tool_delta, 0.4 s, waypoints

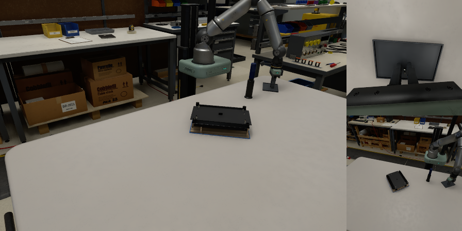R 658 561 1527, -1 100 0, 18 0 98, 12. Base. Camera 576, 0 46 89, 100 -1 0

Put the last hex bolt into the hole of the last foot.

R500500501500500501488 B500500500
